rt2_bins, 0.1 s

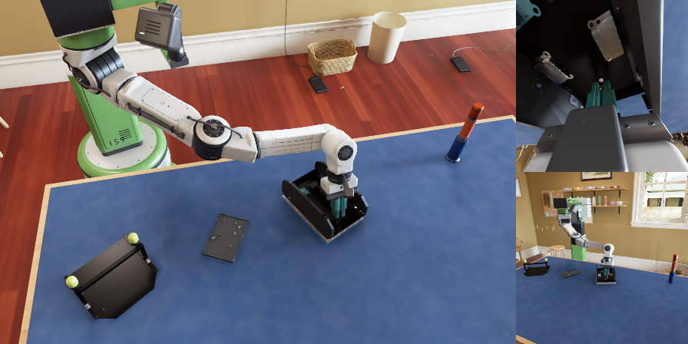R 837 508 801, 28 -4 -96, 13 99 0, 8. Base. Camera 1387 -28 1819, -59 29 -75, 44 90 0

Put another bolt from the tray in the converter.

0 127 128 137 128 128 128 230 128 128 128
